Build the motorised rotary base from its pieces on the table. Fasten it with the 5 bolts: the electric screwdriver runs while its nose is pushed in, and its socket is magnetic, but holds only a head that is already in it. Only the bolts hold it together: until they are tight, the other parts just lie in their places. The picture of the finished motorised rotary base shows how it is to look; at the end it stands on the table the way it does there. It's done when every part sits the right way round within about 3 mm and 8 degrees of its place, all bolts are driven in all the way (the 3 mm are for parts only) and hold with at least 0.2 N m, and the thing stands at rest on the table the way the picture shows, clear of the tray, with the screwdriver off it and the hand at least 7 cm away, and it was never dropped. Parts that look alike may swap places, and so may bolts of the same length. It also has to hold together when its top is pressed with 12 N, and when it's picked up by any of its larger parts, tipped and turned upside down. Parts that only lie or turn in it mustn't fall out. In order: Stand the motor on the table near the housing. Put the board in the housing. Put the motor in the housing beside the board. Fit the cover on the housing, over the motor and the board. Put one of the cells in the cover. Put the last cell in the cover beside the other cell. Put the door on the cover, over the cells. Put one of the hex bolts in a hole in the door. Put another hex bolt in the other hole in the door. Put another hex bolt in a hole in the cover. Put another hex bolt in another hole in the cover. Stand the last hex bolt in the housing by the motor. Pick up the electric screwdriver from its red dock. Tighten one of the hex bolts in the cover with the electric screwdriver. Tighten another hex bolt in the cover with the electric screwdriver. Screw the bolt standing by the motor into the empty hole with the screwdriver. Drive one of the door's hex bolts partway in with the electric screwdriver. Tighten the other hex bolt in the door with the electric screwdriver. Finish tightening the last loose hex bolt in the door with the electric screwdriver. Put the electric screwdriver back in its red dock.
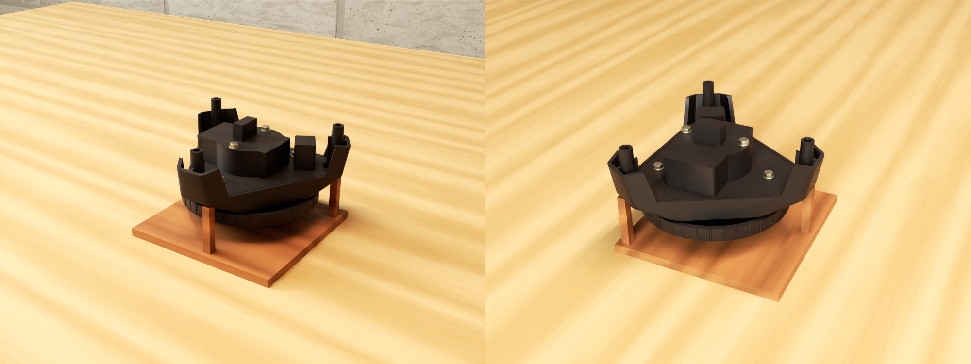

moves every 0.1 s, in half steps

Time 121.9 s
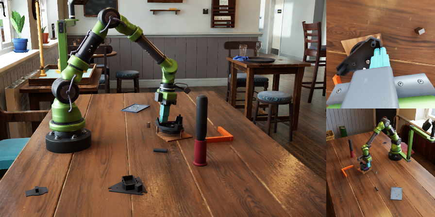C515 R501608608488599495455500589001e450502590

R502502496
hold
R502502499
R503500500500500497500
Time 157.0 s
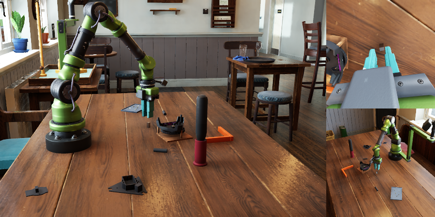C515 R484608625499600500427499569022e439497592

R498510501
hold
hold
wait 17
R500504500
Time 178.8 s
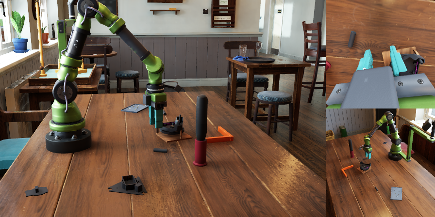C515 R493602573501600500462500593043e434492574

R441500417501558502509
R446502413500564500500
R453502410498566501507
R465502406498568501500
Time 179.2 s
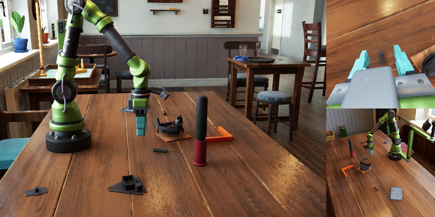C515 R481602554500600500509499600059e427490570

R476500400498570501500
R486500397498568501500
R496500397498564501500
R502500398500558500500e544514472
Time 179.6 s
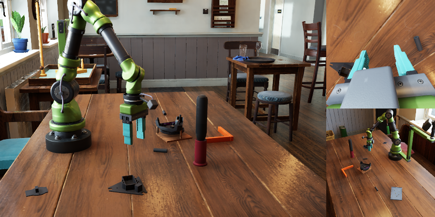C515 R478602531500600500558500582059e432492566

R502500398500554500504
R502502398498550501500
R502504398498546501500
R500508399500544500500e564536468
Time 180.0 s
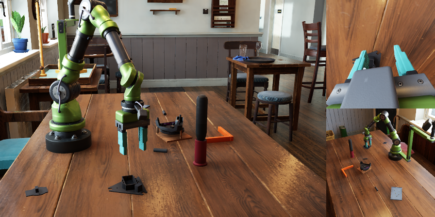C515 R478603508499600501585500553062e444497558

R499510400499542498500e572546472
R499512413499532498497e562546473
R496516430499520498500
R497516454
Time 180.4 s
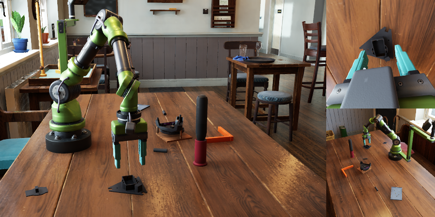C515 R478606489500600501595500530063e456507551

R500514477498502501500
R501508492
hold
hold
hold
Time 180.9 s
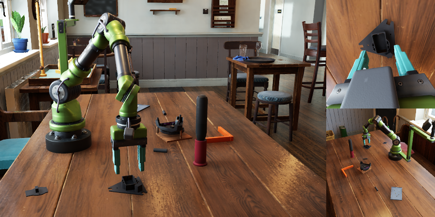C515 R478608486500600500596500529060e458509549

hold
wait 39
R500506500
R500520500
R500534503
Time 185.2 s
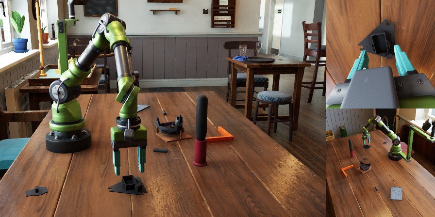C515 R478610486500600500596500529060e459509548

R500544503
R501542502
R500530500
R500518500
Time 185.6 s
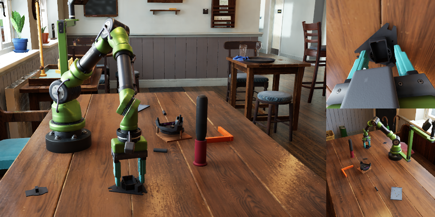C515 R478618486500600500596500529060e462513546

hold
R500502500
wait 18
R500500500500500500460
R500500500500500500460
R500500500500500500460
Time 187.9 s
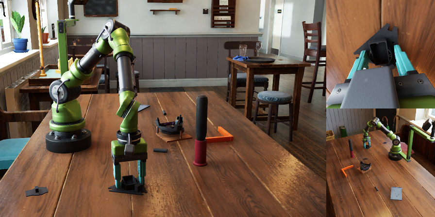C515 R478619486500600500596500529060e462514546

hold
hold
R500500500500500500460
R500500500500500500490
R500500500500500500490
R500500500500500500490
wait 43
R500492500
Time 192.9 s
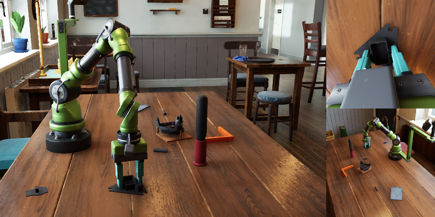C515 R478619486500600500596500529047e462514546

R501480502
R502466503
R502456503
R507438510500498500500
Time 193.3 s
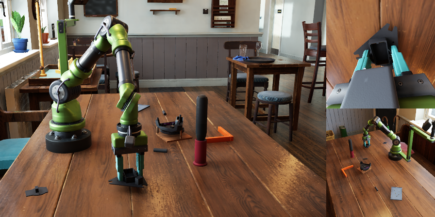C515 R478612486500600500596500530047e460510548

R516422521500496500500
R526418533500490500500
R534422547500480500500
R542436561501470502500
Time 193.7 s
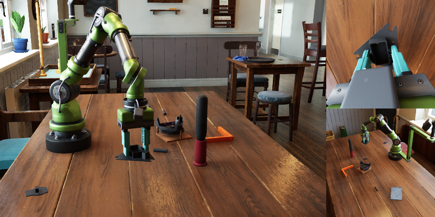C515 R484595494500600499593500538047e453503558

R546454573501462502500
R549474583500458500500e469478532
R547490587500456500500
R545498592500456500500
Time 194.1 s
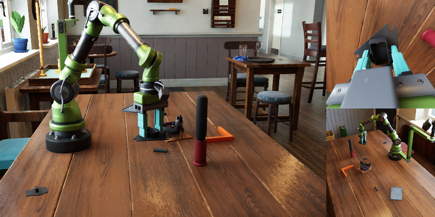C515 R494588511500600499576501564047e447498565

R542500594500456500500
R539500596500456500500
R535500599500456500500
R533500598500456500500
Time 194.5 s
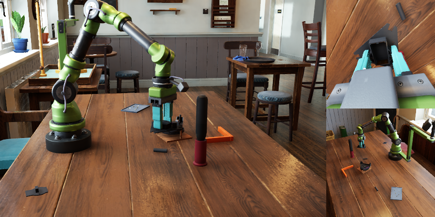C515 R503588533500600499550501586047e443496572

R528500599500458500500
R524500600502458499500
R522500601502456499500
R520502601500456500500
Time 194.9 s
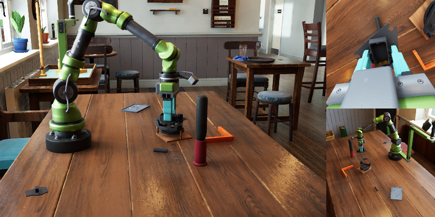C515 R508588555501600499519501598047e441495577

R517502601500456500500
R511502603500456500500
R506504604500456500500
R505512602502456499500
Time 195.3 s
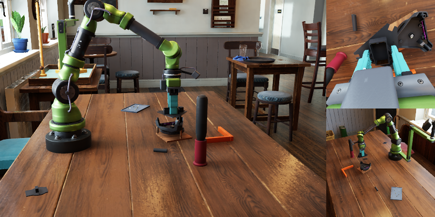C515 R511589578501600498485502599047e440495582

R502522602502456499500
R500532588500464500500
R498540570500478500500
R498536544502490499500
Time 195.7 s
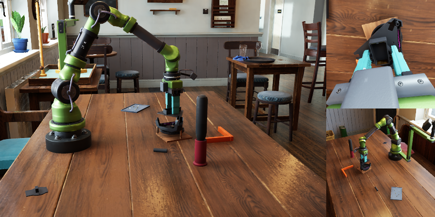C515 R511595598502600499460502592047e443498588

R497526520
R498514507
R500506500500500500500
hold
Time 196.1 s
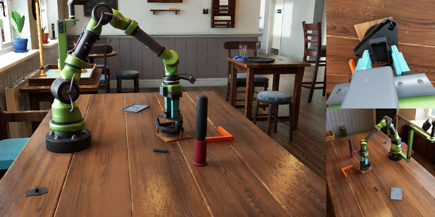C515 R510599600502600499459501591047e445499589

hold
hold
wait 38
R500502500
hold
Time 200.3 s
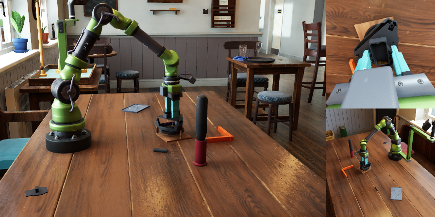C515 R510599600502600499459502591047e445499589

R500504500
R500504500
R500504503
R500504503
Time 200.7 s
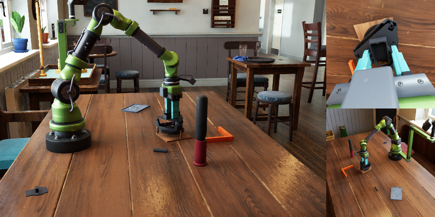C515 R510600600502600499459501591047e445499589

R500506500
R500508500
R500510500
R500510500
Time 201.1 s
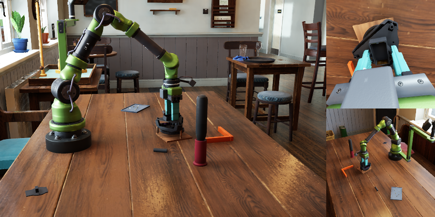C515 R510602600502600499459502591047e446500590

R500510500
R500510500
R500510500
R500508500
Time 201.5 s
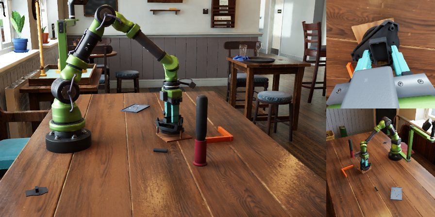C515 R510604600502600499459501591047e447500590

R500506500
R500504500
R500504500
R500506500
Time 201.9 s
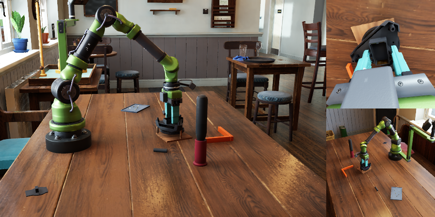C515 R510605600502600499459502591047e447501591

R499510498
R500500500
hold
hold
